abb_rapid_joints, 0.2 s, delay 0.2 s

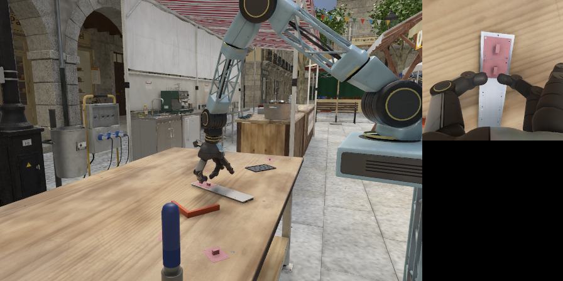R joints -23 47 -26 112 40 19 70, 715 -7 806, 17 -10 -98, -22 -97 6, 18, tips 0 -22 158, 30 124 158, 0 19 161, -30 124 157. Torso joints 506. Base. Camera 82 1012 1177, 51 -84 -16, -86 -52 0
MoveAbsJ [-22.9,47.2,-26.4,111.6,40.5,19.5,70.1], vmax, fine, tool0;
g_MoveTo 17.9;
Set_thumb [0.0,-22.0,158.1];
Set_index [30.3,123.7,158.0];
Set_middle [0.0,19.2,160.5];
Set_ring [-30.3,124.5,157.2];
Set_torso [506.3];
Set_base [0.0,0.0,0.0];

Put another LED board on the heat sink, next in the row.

MoveAbsJ [-24.6,41.8,-22.0,115.3,35.2,17.5,60.8], vmax, fine, tool0;
g_MoveTo 18.2;
Set_thumb [0.0,-21.9,158.1];
Set_index [30.3,124.9,157.1];
Set_middle [0.0,19.3,160.5];
Set_ring [-30.3,125.2,157.0];
